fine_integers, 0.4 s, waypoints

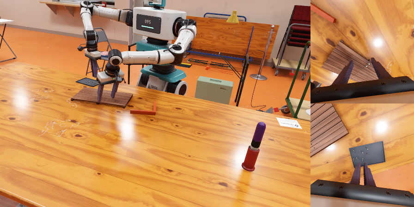R 402 -220 52, -6 1 -100, -13 -99 0, 11. L 565 95 50, -6 -37 -93, 99 -17 0, 71. Base. Camera 1262 975 570, -71 -55 -44, -64 77 7
40186,-21956,5184,-31271,2069,963,1115,56526,9505,5016,21923,18443,-4228,7079,0,0,0

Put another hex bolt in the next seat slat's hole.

42767,-22372,2017,-31246,2310,972,1115,56539,9509,5026,21925,18443,-4222,7079,-1,-3,-3
